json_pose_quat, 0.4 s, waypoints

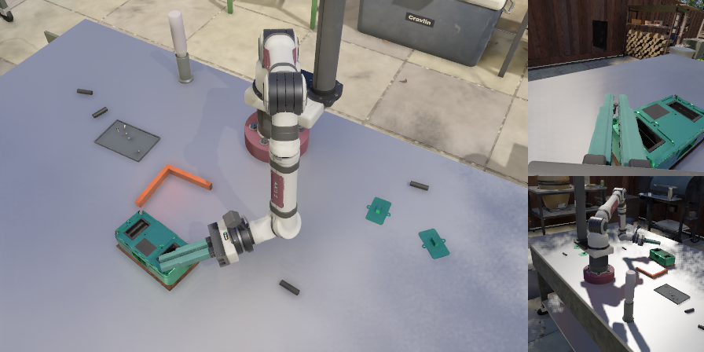R 475 23 93, 73 -67 -15, -68 -74 -1, 6. Camera 783 442 936, -54 -34 -77, -52 86 -1
{"arm": {"position": [0.475, 0.023, 0.093], "rotation": [0.235, 0.705, -0.277, 0.609], "gripper": 0.006}}

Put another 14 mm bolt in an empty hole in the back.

{"arm": {"position": [0.476, 0.024, 0.079], "rotation": [0.234, 0.705, -0.276, 0.610], "gripper": 0.004}}
